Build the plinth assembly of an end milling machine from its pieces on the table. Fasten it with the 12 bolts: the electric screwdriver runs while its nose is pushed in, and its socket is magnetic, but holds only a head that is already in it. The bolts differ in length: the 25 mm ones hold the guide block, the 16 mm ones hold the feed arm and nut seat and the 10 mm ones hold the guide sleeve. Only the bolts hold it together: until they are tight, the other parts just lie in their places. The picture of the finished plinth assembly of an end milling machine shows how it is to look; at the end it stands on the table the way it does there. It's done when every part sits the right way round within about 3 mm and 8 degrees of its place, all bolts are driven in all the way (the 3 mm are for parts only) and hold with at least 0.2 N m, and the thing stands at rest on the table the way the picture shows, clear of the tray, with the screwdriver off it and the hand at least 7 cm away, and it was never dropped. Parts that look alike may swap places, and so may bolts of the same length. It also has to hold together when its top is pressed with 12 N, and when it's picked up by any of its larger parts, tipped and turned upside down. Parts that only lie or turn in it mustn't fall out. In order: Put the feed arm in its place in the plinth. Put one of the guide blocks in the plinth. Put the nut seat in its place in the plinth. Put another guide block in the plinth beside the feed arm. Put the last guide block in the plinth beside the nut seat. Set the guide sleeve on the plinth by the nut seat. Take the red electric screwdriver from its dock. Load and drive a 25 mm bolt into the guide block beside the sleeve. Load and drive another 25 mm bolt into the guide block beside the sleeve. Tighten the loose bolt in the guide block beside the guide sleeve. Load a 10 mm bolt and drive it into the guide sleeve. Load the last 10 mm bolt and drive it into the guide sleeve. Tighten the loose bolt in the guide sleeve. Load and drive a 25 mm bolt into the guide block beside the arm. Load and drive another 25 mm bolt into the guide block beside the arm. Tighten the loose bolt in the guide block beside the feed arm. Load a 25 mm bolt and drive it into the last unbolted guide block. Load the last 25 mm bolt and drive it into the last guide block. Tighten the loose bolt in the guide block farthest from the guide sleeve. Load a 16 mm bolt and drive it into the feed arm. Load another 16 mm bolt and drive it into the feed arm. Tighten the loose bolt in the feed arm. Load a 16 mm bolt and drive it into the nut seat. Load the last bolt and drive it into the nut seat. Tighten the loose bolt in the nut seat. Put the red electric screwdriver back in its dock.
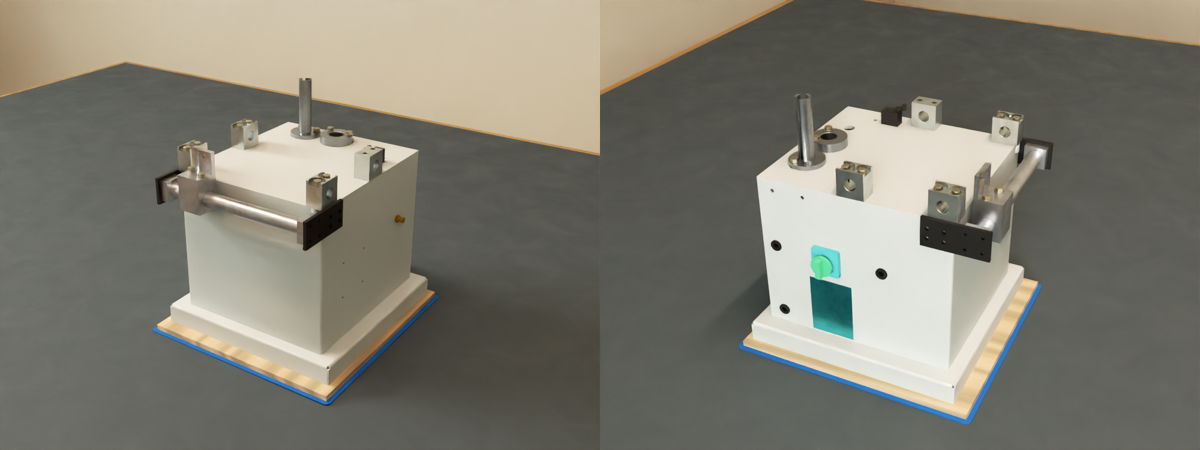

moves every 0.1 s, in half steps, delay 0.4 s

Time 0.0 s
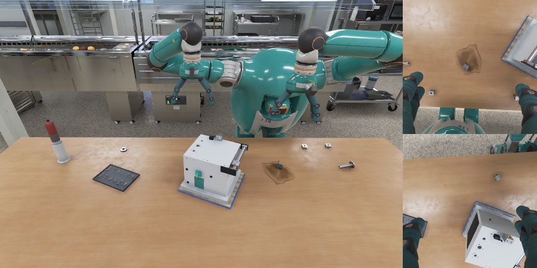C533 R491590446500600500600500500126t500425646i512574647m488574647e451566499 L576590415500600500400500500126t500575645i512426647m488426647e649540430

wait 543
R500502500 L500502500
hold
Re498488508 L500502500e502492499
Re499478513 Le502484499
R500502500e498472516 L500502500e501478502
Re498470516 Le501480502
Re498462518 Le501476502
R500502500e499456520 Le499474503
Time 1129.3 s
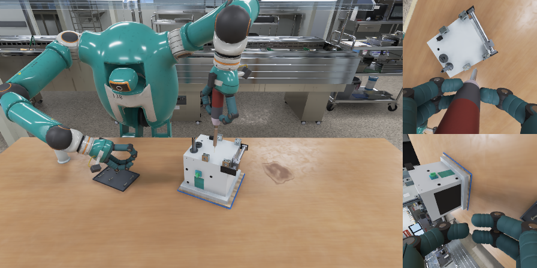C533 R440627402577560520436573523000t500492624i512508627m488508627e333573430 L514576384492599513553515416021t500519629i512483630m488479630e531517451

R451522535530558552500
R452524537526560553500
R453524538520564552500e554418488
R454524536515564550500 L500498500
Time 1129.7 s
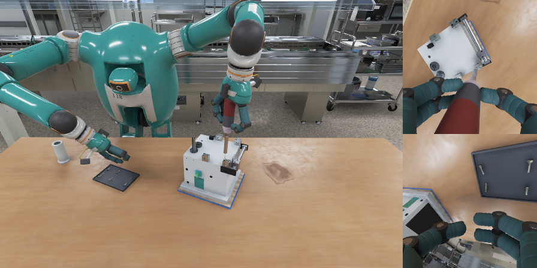C533 R429632410556581517432533565011t500486629i512513630m488513631e333554427 L518582384492599513554516417021t500519629i512483630m488479630e532519450

R460526529510556544500
R469524518505544533500
R483524511502526518500
R493518504503512508500
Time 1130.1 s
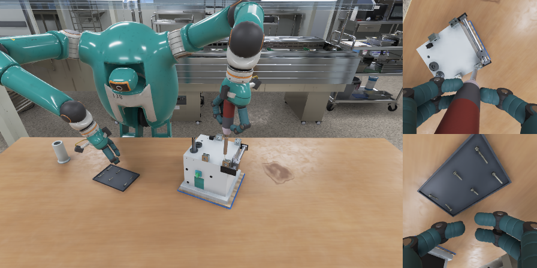C533 R419637416533594513458502591011t500485629i512514631m488514631e340541425 L518582384492599513554515417021t500519629i512483630m488479630e532519450

hold
R500502500500500500500
hold
hold
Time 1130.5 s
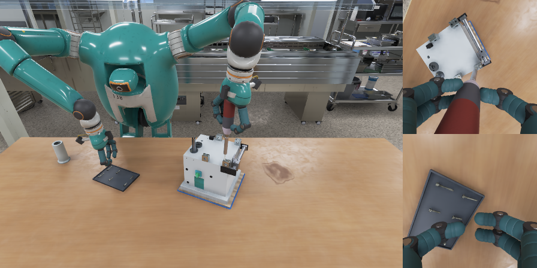C533 R412643421513599510491491599011t500485629i512514631m488514631e350535424 L518582384492599513554515417021t500519629i512483630m488479630e532519450

hold
hold
hold
hold
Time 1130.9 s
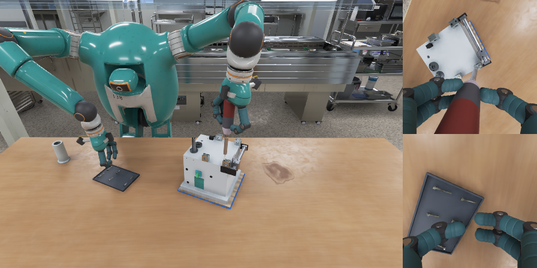C533 R412644421513599511491490599011t500485629i512514631m488514631e350535424 L518582384492599513554515417021t500519629i512483630m488479630e532519450

hold
hold
hold
hold
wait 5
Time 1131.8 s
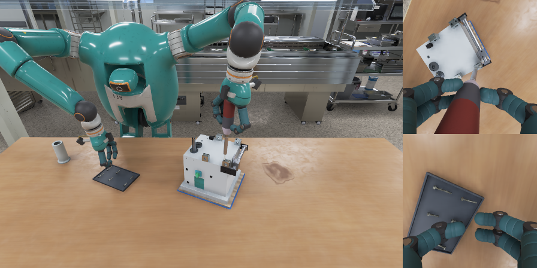C533 R412644421513599511491490599011t500485629i512514631m488514631e350535424 L518582384492599513554515417021t500519629i512483630m488479630e532519450

hold
hold
hold
hold
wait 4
